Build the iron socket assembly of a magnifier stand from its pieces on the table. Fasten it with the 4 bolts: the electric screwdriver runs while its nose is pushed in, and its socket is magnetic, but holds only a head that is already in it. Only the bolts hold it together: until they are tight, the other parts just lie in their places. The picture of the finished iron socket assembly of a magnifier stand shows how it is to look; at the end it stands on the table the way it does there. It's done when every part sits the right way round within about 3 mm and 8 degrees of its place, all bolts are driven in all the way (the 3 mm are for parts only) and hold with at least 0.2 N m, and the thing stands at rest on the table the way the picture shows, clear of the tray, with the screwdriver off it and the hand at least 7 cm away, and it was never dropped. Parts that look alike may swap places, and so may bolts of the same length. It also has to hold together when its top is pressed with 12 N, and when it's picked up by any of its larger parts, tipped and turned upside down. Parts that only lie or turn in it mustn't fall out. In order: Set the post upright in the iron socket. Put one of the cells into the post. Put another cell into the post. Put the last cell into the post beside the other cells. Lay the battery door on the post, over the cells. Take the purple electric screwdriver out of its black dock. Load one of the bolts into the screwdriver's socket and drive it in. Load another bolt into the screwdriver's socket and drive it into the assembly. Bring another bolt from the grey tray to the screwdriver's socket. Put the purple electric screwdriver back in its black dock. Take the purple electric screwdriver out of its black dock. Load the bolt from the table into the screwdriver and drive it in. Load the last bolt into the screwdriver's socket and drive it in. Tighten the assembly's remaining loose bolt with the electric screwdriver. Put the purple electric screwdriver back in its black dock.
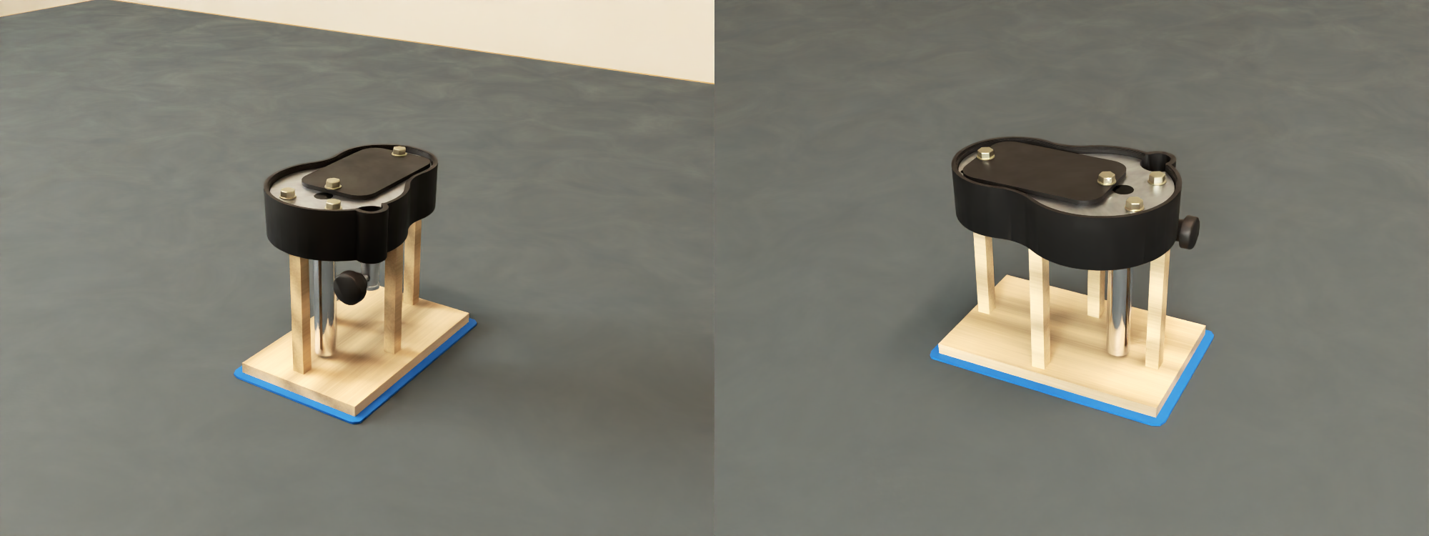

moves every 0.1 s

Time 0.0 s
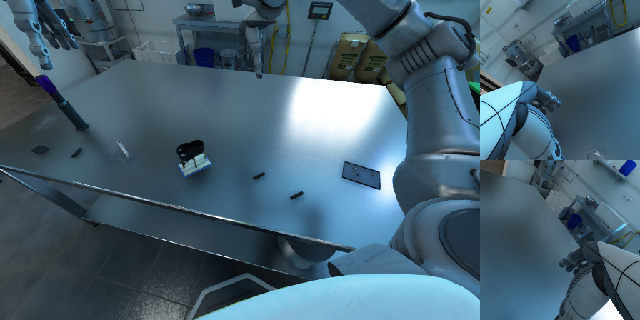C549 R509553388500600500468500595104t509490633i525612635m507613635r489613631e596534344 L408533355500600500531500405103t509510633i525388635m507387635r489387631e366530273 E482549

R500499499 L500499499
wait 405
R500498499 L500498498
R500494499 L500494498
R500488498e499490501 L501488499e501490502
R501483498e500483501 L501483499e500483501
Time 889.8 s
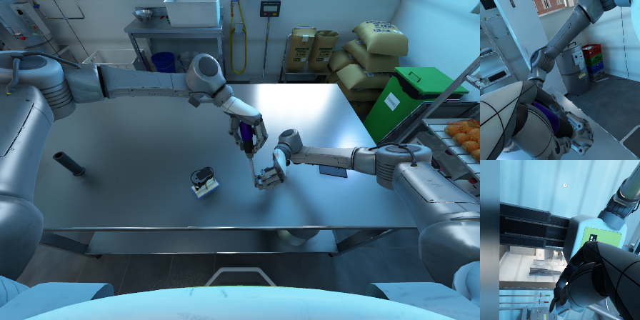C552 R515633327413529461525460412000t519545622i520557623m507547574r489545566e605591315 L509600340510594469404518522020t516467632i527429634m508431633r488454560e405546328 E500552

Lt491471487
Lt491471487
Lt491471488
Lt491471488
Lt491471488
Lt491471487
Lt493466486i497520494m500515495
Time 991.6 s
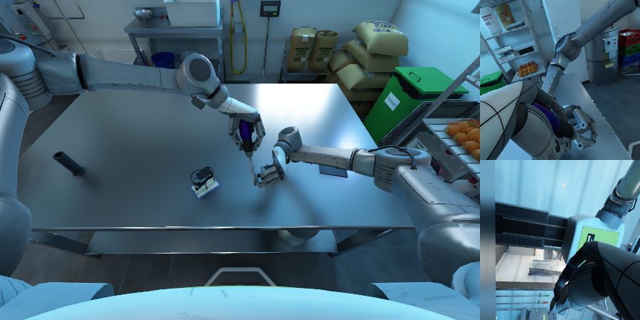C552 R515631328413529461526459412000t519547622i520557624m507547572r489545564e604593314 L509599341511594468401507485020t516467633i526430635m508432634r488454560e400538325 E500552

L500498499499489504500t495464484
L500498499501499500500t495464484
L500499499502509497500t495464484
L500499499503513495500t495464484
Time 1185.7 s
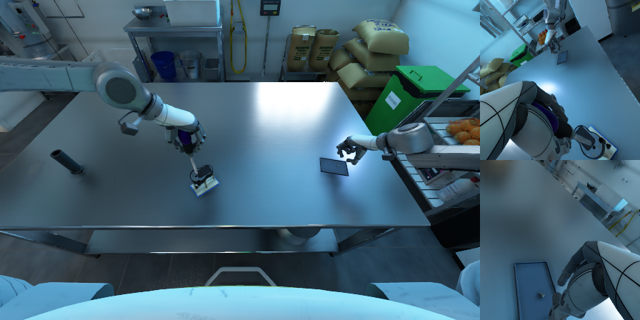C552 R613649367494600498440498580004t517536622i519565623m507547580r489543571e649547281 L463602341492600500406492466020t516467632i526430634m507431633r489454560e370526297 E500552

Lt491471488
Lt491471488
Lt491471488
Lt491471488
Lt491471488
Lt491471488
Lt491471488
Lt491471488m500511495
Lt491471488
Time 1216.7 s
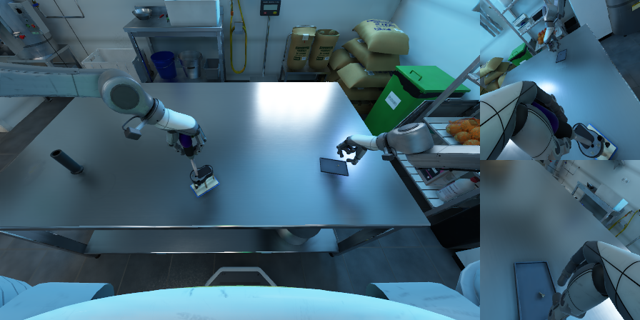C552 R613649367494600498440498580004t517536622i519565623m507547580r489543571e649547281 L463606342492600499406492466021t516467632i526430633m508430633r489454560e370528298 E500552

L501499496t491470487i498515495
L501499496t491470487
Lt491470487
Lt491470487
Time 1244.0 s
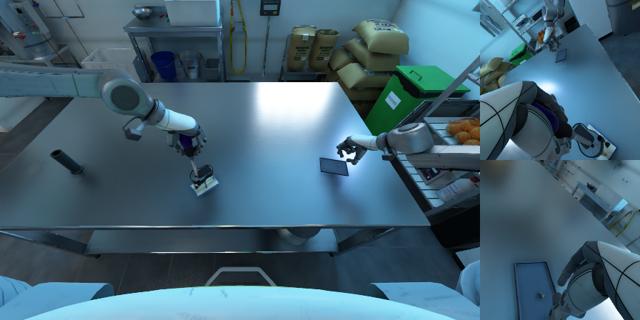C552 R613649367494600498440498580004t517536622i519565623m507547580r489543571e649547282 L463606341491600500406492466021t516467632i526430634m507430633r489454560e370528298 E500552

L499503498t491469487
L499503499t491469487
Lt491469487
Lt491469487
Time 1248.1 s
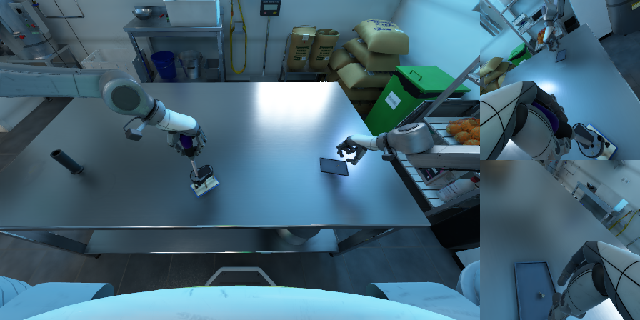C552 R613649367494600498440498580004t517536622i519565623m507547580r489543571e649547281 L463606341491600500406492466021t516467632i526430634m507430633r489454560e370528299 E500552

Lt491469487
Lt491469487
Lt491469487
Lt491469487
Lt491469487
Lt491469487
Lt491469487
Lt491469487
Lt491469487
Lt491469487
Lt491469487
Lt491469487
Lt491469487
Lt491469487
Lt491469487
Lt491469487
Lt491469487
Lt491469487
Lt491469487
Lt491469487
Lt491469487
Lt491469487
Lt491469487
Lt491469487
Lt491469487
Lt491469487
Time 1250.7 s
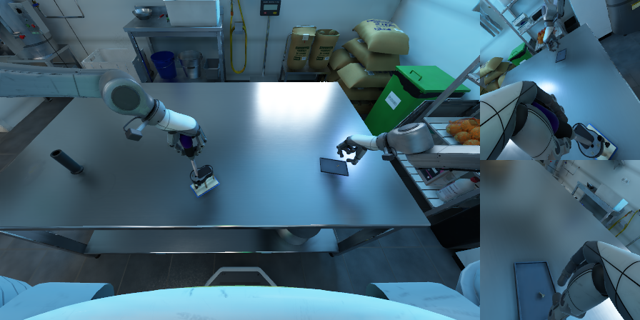C552 R613649367494600498440498580004t517536622i519565623m507547580r489543571e649547281 L463606341491600500406492466021t516467632i526430634m507430633r489454560e370528299 E500552

Lt491469487
Lt491469487
Lt491469487
Lt491469487
Lt491469487
Lt491469487
Lt491469487
Lt491469487
Lt491469487m500510496
Lt491469487
Lt491469487
Lt491469487
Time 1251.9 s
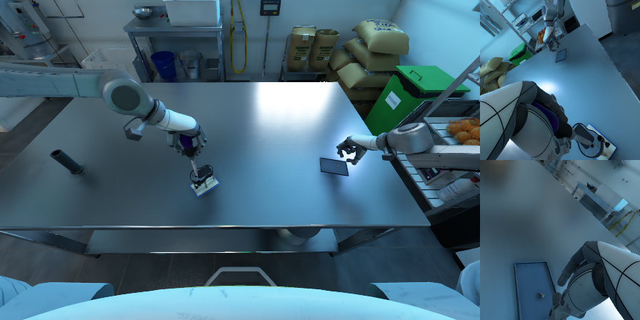C552 R613649367494600498440498580004t517536622i519565623m507547580r489543571e649547281 L463606341491600500406492466021t516467632i526430634m508430633r489454560e370528299 E500552

Lt491469487
Lt491469487
Lt491469487
Lt491469487
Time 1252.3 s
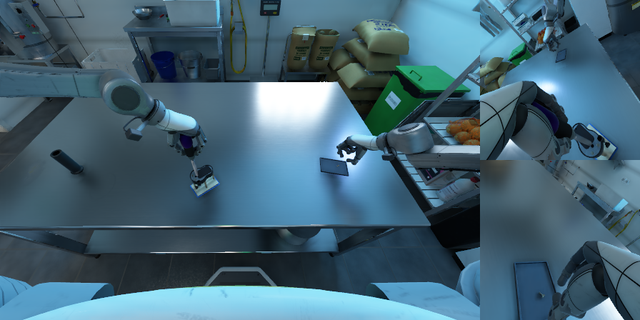C552 R613649367494600498440498580004t517536622i519565623m507547580r489543571e649547281 L463606341491600500406492466021t516467632i526430634m508430633r489454560e370528299 E500552

Lt491469487
Lt491469487
Lt491469487
Lt491469487
Lt491469487
Lt491469487
Lt491469487
Lt491469487
Lt491469487
Lt491469487
Lt491469487
Lt491469487
Lt491469487
Lt491469487
Lt491469487
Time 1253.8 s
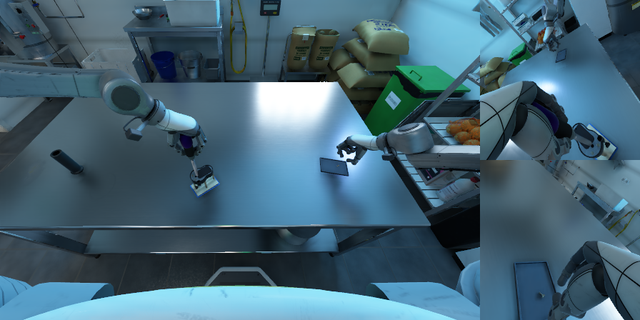C552 R613649367494600498440498580004t517536622i519565623m507547580r489543571e649547281 L463606341491600500406492466021t516467632i526430634m508430633r489454560e370528299 E500552

Lt491469487
Lt491469487
Lt491469487
Lt491469487
Lt491469487
Lt491469487
Lt492469487
Lt492469487
Lt492469487
Lt492469487
Lt492469487
Lt492469487
Lt492469487
Lt492469487
Lt492469487
Lt492469487
Lt492469487
Lt492469486
Lt492469486
Lt492469487
Lt492469487
Lt492469486
Lt492469486
Lt492469486
Lt492469486
Lt492469486
Lt492469486
Lt492469486
Lt492469486m499511495
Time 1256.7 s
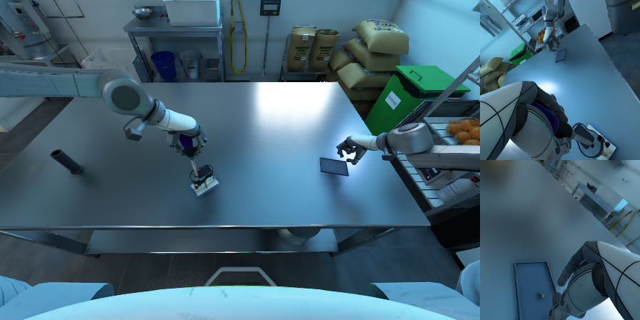C552 R613649367494600498440498580004t517536622i519565623m507547580r489543571e649547281 L463606341491600500406492466021t516467632i526430634m508430633r489454560e370528299 E500552

Lt492469486
Lt492469486
Lt492469487
Lt492469487
Lt492469486
Lt492469486
Lt492469486
Lt492469486
Lt492469486
Lt492469486
Lt492469486
Lt492469486
Lt492469486
Lt492469486
Lt492469486
Lt492469486
Lt492469486
Lt492469486
Lt492469487
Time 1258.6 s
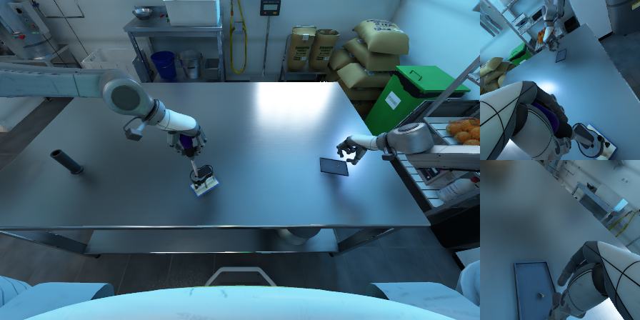C552 R613649367494600498440498580004t517536622i519565623m507547580r489543571e649547281 L463606341491600500406492466021t516467632i526430634m508430633r489454560e370528299 E500552

Lt492469487
Lt492469486
Lt492469486
Lt492469486
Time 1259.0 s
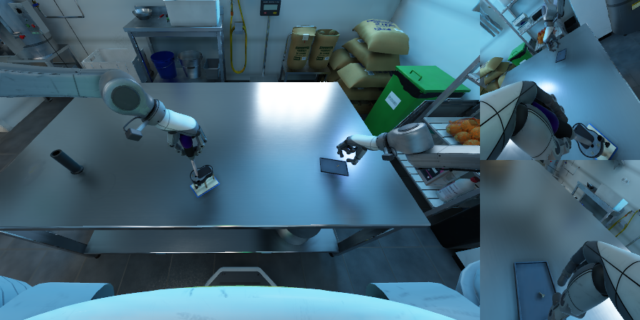C552 R613649367494600498440498580004t517536622i519565623m507547580r489543571e649547281 L463606341491600500406492466021t516467632i526430634m508430633r489454560e370528299 E500552

Lt492469486
Lt492469486
Lt492469486
Lt492469486
Lt492469486
Lt492469486
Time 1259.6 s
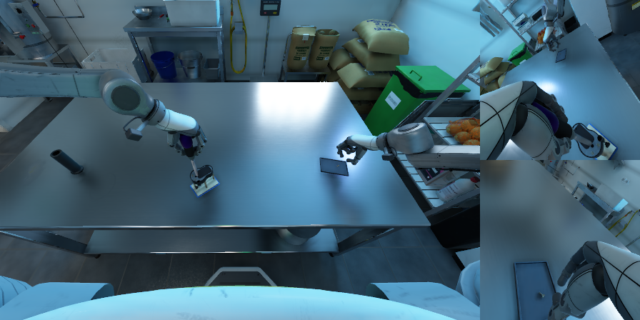C552 R613649367494600498440498580004t517536622i519565623m507547580r489543571e649547281 L463606341491600500406492466021t516467632i526430634m508430633r489454560e370528299 E500552

Lt492469486
Lt492469486
Lt492469486
Lt492469486
Lt492469486
Lt492469486
Lt492469486
Lt492469486
Lt492469486
Lt492469486
Lt492469486
Lt492469486
Lt492469486
Lt492469486
Lt492469486
Lt492469486
Lt492469486
Lt492469486
Lt492469486
Lt492469486
Lt492469486
Lt492469486
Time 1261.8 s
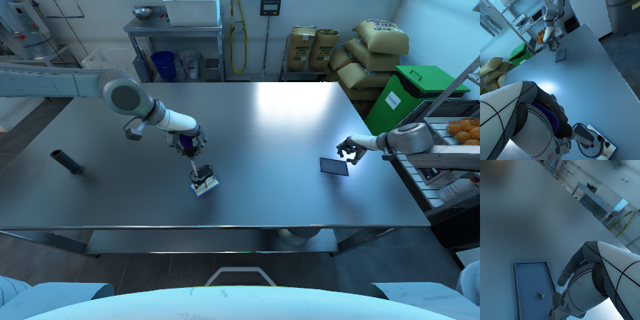C552 R613649367494600498440498580004t517536622i519565623m507547580r489543571e649547281 L463606341491600500406492466021t516467632i526430634m508430633r489454560e370528299 E500552

R499500499 L499498499t492469487
R497503498 L499495499t492469486
R495508496 L499490498t492469487
R493512495501499499500 L500485498t492469487
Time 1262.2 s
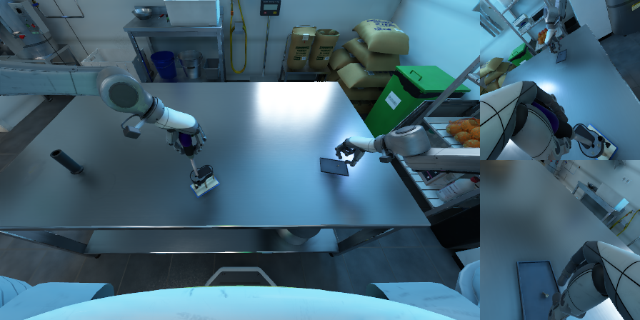C552 R612651366494600498440498580004t517536622i519565623m507547580r489543571e649549281 L463604341491600499406492467021t516467632i526430634m508430633r489454560e370527298 E500552

R492515496501498499500 L500483499t492469487
R493515496500498500500 L500486499t492469487
R495512497 L499490499t492469487
R498509498 Lt492469487i497515495
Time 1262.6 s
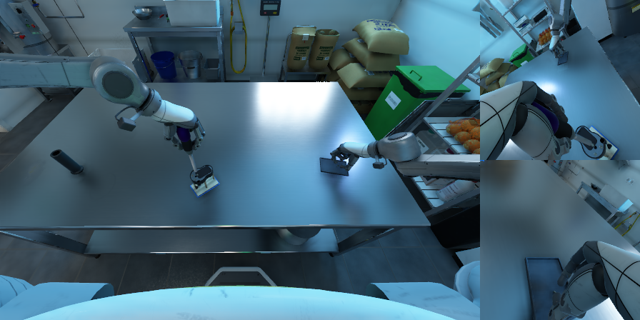C552 R610658365494600498438498579004t517536622i519565623m507547580r489543571e648554282 L463599341491600499406492466021t516467632i526430634m508430633r489454560e369525297 E500552

R499507498 Lt492469487
R499505498 Lt492469487
R499503499 Lt492469486
R500501499 L500498499t492469486
Ri499501501 Lt492469486
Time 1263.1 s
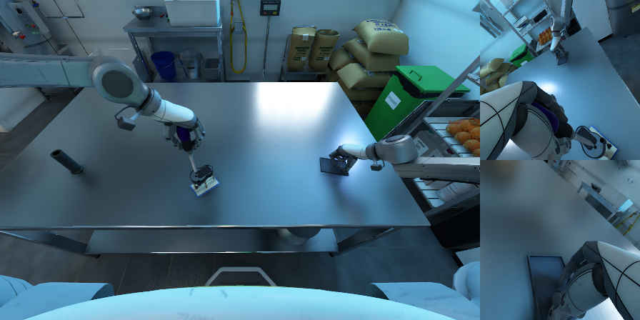C552 R610660365494600499438497579004t517536622i519565623m507547580r489543571e648556283 L463599341491600499406492466021t516467632i526430634m508430633r489454560e370525297 E500552

Rt500500501 Lt492469487
Ri499502502 Lt492469487
Lt492469487
Rt500499501 Lt492469486
Ri499503501 Lt492469486
Lt492469487
Lt492469487
Lt492469487
Lt492469486
Ri499503502 Lt492469486
Rt499498501 Lt492469487
Lt492469487
Lt492469487
Lt492469486
Lt492469486
Lt492469487
Rt499498500 Lt492469487
Lt492469487
Lt492469486
Lt492469486
Lt492469487
Lt492469487
Lt492469487
Lt492469486
Rt500501500i499504502 Lt492469486
Lt492469487
Lt492469487
Lt492469487
Lt492469487
Lt492469487
Lt492469486
Lt492469486
Lt492469487
Lt492469487
Lt492469487
Lt492469487
Lt492469487
Lt492469487
Lt492469487
Lt492469487
Lt492469487
Lt492469487
Lt491469487
Lt491469487
Lt491469487
Lt491469487
Lt491469487
Lt491469487
Lt491469487
Ri499504502 Lt491469487
Lt491469487
Lt491469487
Lt491469487
Lt491469487
Lt491469487
Lt491469487
Ri499505502 Lt491469487
Lt491469487
Lt491469487
Lt491469487
Lt491469487
Lt491469487
Lt491469487
Lt491469487
Lt491469487
Lt491469487
Lt491469487
Lt491469487
Ri498504502 Lt491469487
Lt491469487
Lt491469487
Lt491469487
Lt491469487
Lt491469487
Lt491469487
Lt491469487
Lt491469487
Lt491469487
Lt491469487
Lt491469487
Lt491469487
Lt491469487
Ri499504502 Lt491469487
Lt491469487
Lt491469487
Rt501503500i500498501 Lt491469487
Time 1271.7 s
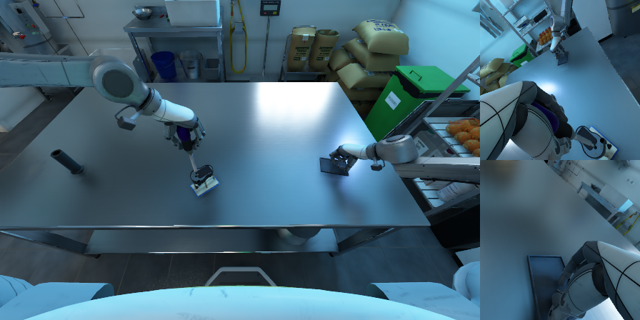C552 R610659366494600499438497579005t517535622i518566624m507547580r489543571e648556283 L463599341491600499406492466021t516467632i526430634m508430633r489454560e370525297 E500552

Rt500502499i500498499 Lt491469487
Rt501505498i501495498m500500498r500500498 Lt491469487
Rt500507498i501492497m500500496r500500497 Lt491469487
R500499499t500506498r500500497 Lt491469487
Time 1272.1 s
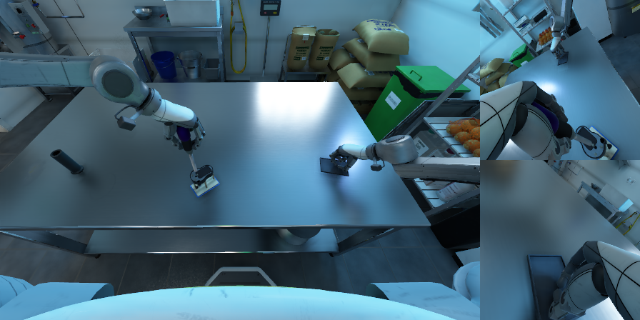C552 R610660365494600498438498579000t518542621i519560621m507547577r489543569e648556282 L463599341491600499406492467021t516467632i526430634m508430633r489454560e370525297 E500552

Rt500504499m500500497r500500497 Lt491469487
Rt500503500i501497500m500500497r500500497 Lt491469487
Rt500503500m500500497r500500497 Lt491469487
Rt500503500m500500497r500500497 Lt491469487
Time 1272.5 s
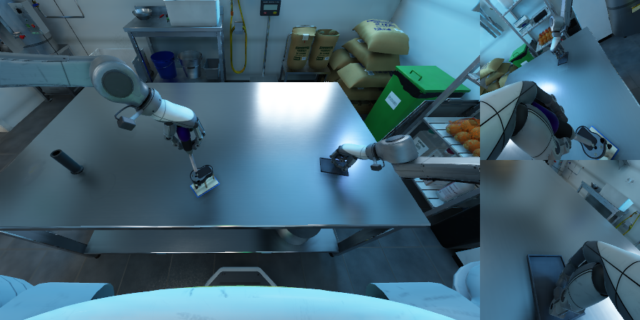C552 R610660365494600498438498579000t519544621i520558622m507547573r489543566e648556283 L463599341491600499406492467021t516467632i526430634m508430633r489454560e370525297 E500552

Rt500502499i500498499m500500497r500501497 Lt491469487
Rt500497501i499502501m500500497r500501497 Lt491469487
R499499499i499503502m500501500r500501500 Lt491469487
R499500499m500501504r500500504 Lt491469487
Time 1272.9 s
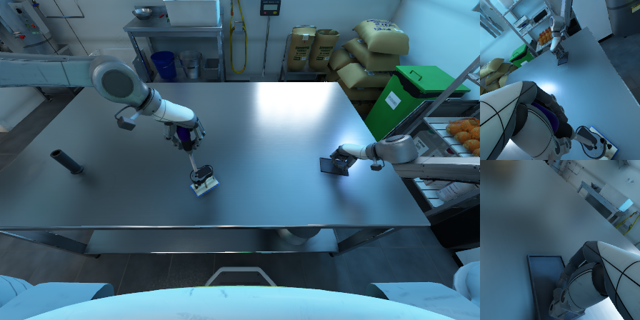C552 R610660365494600499438498579000t518542621i520559623m507547571r489545563e648556283 L463599341491600499406492466021t516467632i526430634m508430633r489454560e370525297 E500552

Ri500501501m500500505r500499505 Lt491469487
R499500499t500500501m500499508r500499507 Lt491469487
Rt501503501i500497501 Lt491469487
Lt491469487
